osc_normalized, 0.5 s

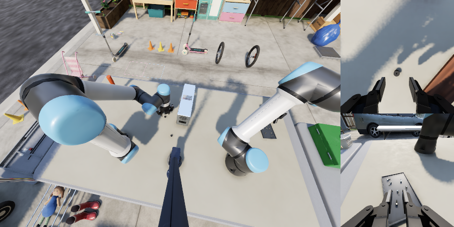R 415 -692 69, -85 15 -51, 17 99 1, 22. L 328 129 62, 0 1 -100, 50 -87 -1, 50. Camera -96 12 846, 48 9 -87, 18 -98 0

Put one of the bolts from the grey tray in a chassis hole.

[-0.007, -0.006, -0.171, -0.003, 0.060, -0.014, 0.48, 0.000, 0.000, 0.000, 0.000, 0.000, 0.000, -0.18]
